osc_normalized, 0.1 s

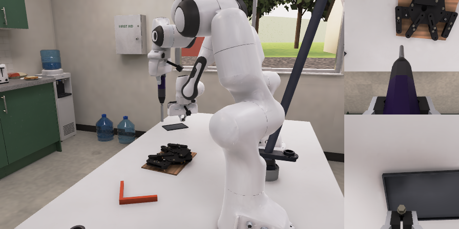R 525 -519 52, 0 0 -100, 76 64 0, 3. L 504 -113 359, 2 0 -100, 0 100 0, 34. Camera 18 1080 545, 33 -91 -26, -94 -34 -1

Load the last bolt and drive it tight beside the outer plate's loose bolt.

[0.001, 0.054, 0.103, 0.058, 0.001, -0.041, 1.00, 0.000, 0.000, 0.000, 0.000, 0.000, 0.000, 0.40]
